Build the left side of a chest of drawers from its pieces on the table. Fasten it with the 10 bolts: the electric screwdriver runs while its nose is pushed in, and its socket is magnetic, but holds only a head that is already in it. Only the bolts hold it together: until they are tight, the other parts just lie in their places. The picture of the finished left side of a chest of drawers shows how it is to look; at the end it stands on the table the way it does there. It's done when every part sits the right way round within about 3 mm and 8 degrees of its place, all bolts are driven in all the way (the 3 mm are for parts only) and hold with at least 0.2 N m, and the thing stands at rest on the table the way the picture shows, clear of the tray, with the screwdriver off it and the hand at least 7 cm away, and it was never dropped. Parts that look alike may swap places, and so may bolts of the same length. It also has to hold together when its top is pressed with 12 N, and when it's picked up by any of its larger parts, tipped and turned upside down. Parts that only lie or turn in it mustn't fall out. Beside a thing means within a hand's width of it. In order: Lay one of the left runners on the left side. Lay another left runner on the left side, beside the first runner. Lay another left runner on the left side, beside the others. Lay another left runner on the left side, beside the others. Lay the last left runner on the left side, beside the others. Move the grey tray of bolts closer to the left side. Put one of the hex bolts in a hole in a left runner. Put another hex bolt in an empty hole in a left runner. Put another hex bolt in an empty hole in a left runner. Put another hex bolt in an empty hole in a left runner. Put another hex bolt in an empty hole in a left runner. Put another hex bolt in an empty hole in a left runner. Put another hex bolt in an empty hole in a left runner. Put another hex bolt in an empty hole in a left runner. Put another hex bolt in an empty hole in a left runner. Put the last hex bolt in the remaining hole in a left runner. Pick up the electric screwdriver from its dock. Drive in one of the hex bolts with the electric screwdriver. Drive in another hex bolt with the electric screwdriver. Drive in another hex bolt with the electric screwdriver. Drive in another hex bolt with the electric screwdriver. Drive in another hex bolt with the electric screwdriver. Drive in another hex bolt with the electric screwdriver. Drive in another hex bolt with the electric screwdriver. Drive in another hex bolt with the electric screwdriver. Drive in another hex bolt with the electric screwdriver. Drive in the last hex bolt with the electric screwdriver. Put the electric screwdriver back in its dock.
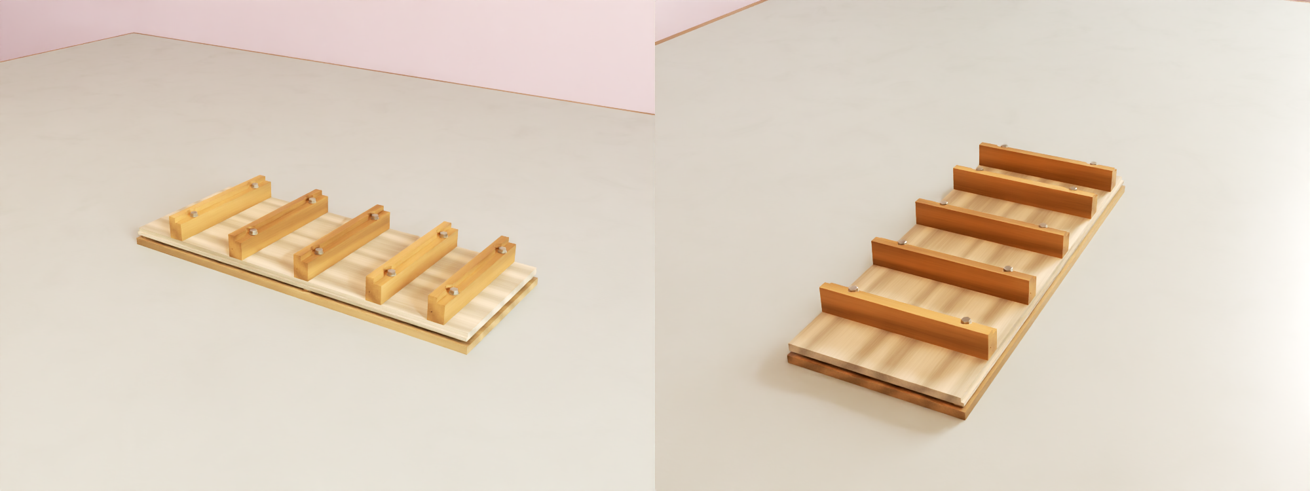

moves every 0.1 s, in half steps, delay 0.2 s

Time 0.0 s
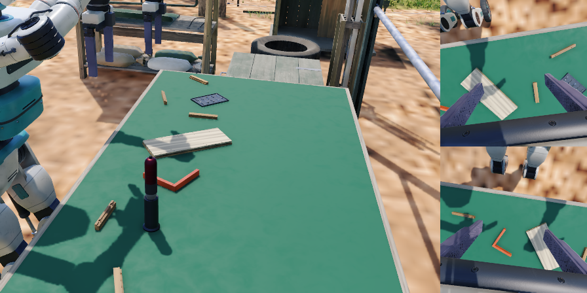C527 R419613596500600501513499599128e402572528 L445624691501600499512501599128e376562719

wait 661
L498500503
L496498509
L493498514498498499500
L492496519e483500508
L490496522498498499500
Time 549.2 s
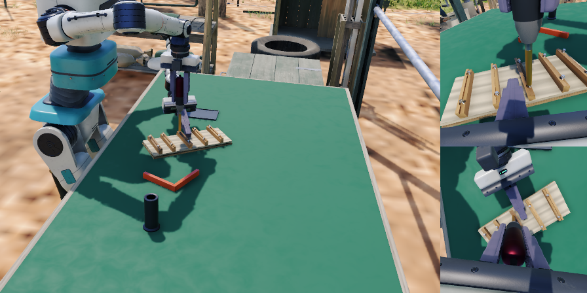C527 R474661653502600501597498476033e443571588 L483693652531546417406500465000e454627774

hold
R501506498
hold
hold
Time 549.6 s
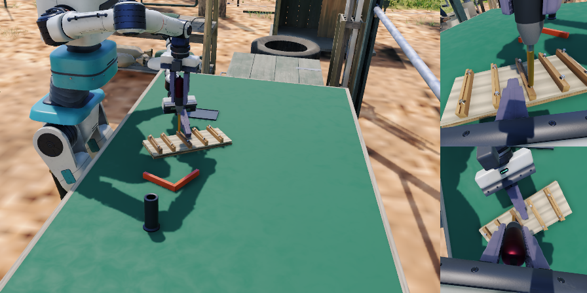C527 R474661653501600500597499476033e443572588 L483693652532546417406501465000e454627774

R501508498
hold
hold
hold
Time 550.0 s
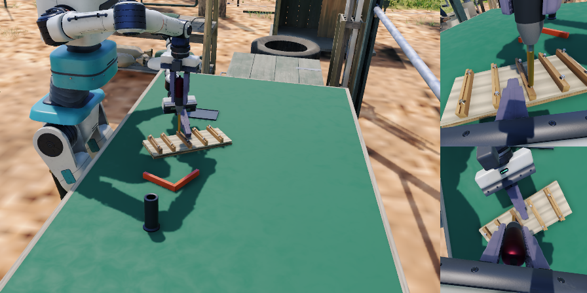C527 R474661653501600500597500476033e443572588 L483693652532546417406501465000e454627774

hold
hold
hold
Re504622469
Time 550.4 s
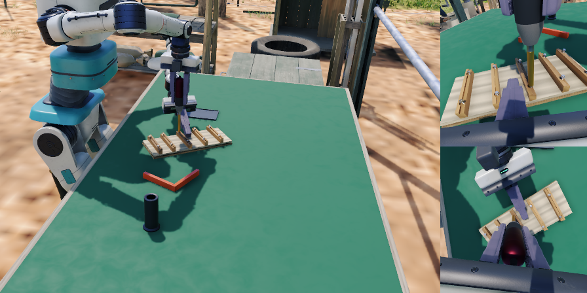C527 R474662653501600500597500476033e443572588 L483693652532546417406501465000e454627774

hold
hold
R502506497502500501500
hold
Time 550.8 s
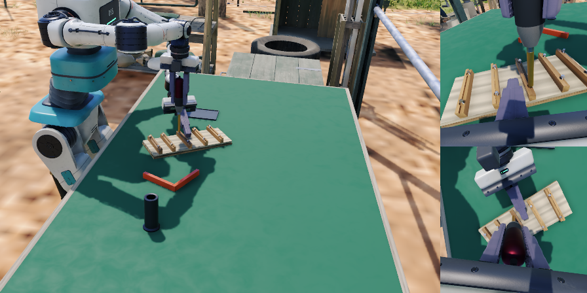C527 R473662653501600500597499477033e444586585 L483693652532546417406500465000e455628774

R499508497
hold
R499508497
hold
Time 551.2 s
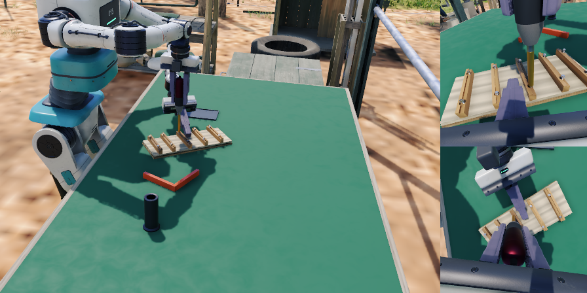C527 R473662653501600500597499477033e444587584 L483693652532546417406500465000e455628774

R502508497
hold
R502508497
hold
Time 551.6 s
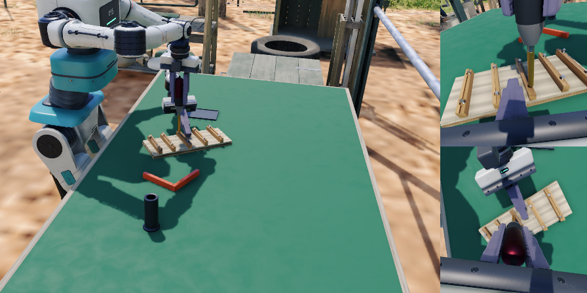C527 R473662653501600501597499477033e444587584 L483693652532546417406501465000e455628774

hold
hold
R503508499
hold
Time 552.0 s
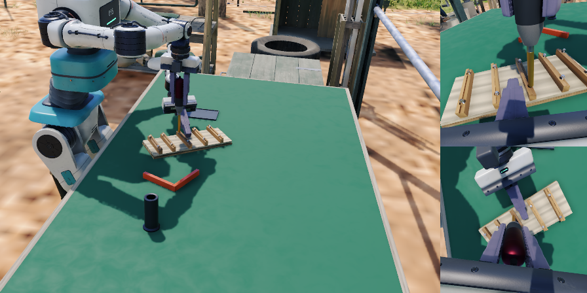C527 R474662653500600501597500477033e444587584 L483693652532546417406501465000e455628774

hold
hold
hold
R500508500
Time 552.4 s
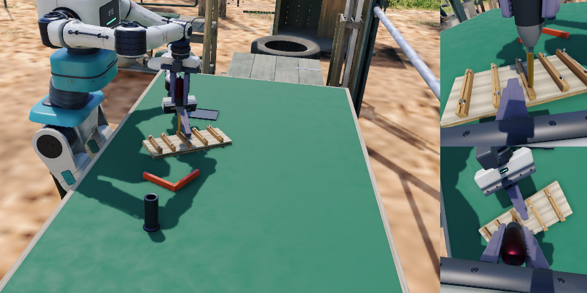C527 R474662653500600500597500477033e444587585 L483693652532546417406501465000e455628774

hold
hold
R499506497
hold
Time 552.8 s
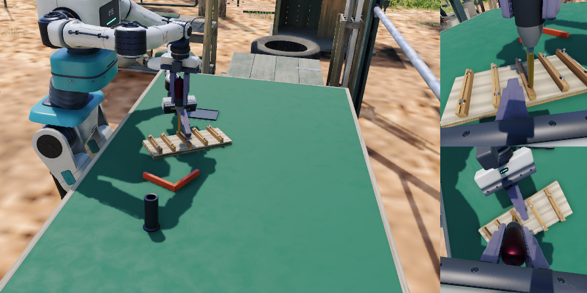C527 R474662653501600500597499477033e444587585 L483693652532546417406501465000e455628774

R501508498
hold
hold
hold
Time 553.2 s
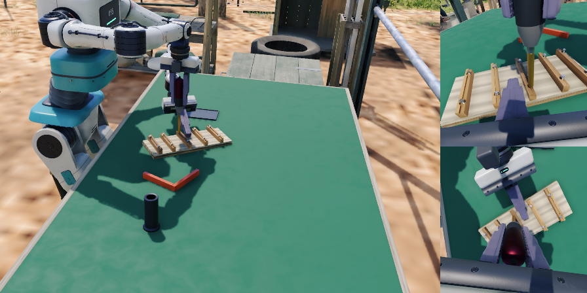C527 R473662653501600500597499477033e444587584 L483693652532546417406501465000e455628774

R501508498
hold
hold
hold
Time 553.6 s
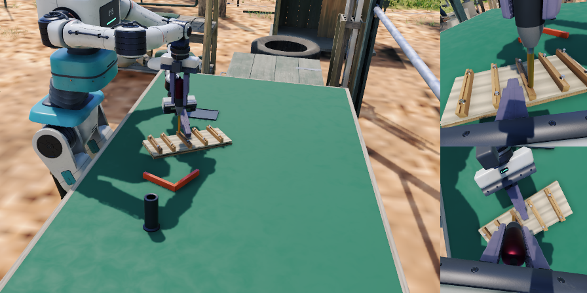C527 R474662653501600500597499477033e444587584 L483693652532546417406501465000e455628774

hold
hold
hold
Re499580494
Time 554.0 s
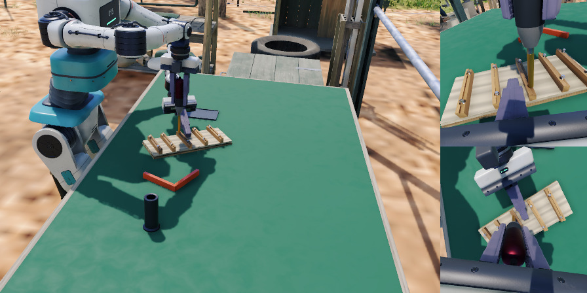C527 R474662653501600500597499477033e444587584 L483693652532546417406501465000e455628774

hold
hold
R502506497
R501508498 L498518503
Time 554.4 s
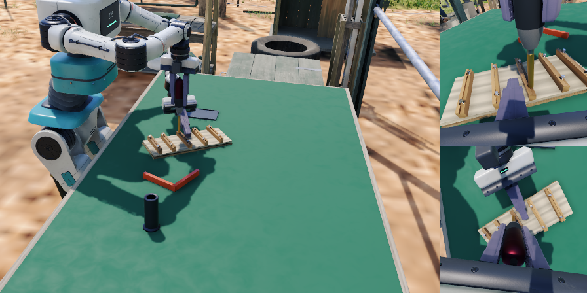C527 R473663653501600500597499477033e444597584 L483693652532546417406500465000e456628774

hold
L498520503
R501508498
hold
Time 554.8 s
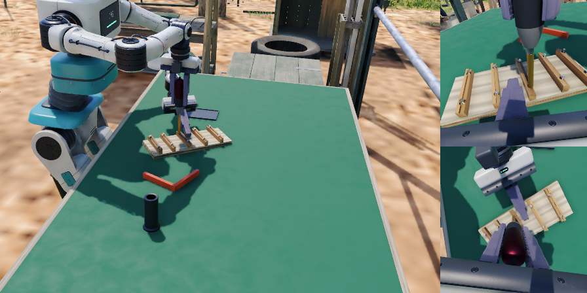C527 R474663653501600501597500477033e444597584 L483693652532546417406500465000e456628774

hold
hold
R501508498
hold
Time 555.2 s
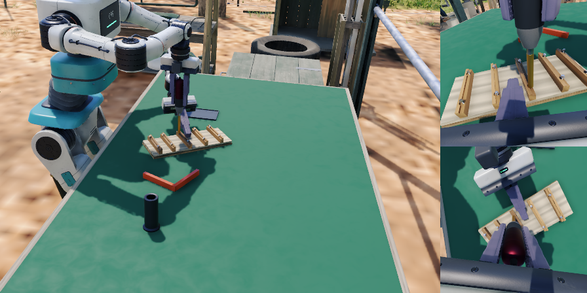C527 R474663653501600500597500477033e444597584 L483693652532546417406501465000e456628774

hold
hold
hold
R501508498
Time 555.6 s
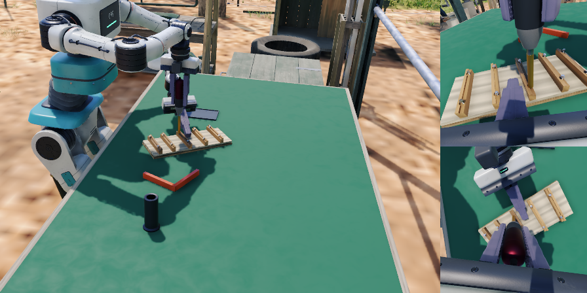C527 R474663653501600500597500477033e444597584 L483693652532546417406501465000e456628774

hold
hold
hold
hold
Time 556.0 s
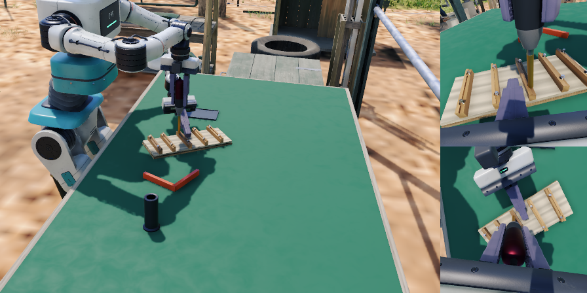C527 R474663653501600500597499477033e444597584 L483693652532546417406501465000e456628774

hold
hold
R501508498
hold
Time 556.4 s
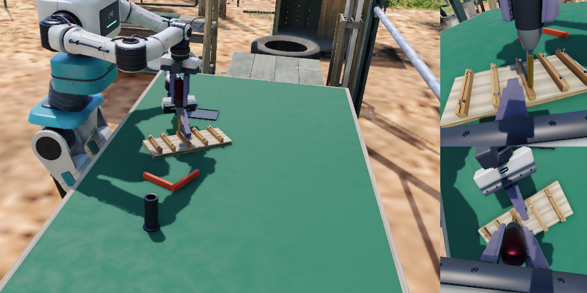C527 R474663653501600500597499477033e444597584 L483693652532546417406501465000e456628774

hold
hold
hold
hold
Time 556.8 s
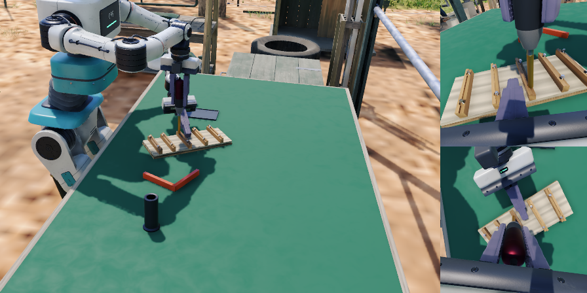C527 R474663653501600500597500477033e444597584 L483693652532546417406501465000e456628774

hold
R501508498
hold
hold
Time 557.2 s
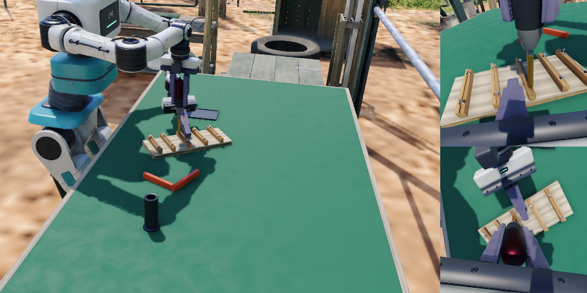C527 R474663653501600500597499477033e444597584 L483693652532546417406501465000e456628774

hold
hold
hold
hold
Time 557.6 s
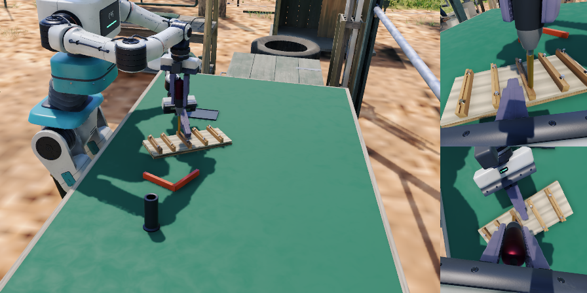C527 R474663653501600500597500477033e444598584 L483693652532546417406501465000e456628774

hold
Re499552502
hold
hold
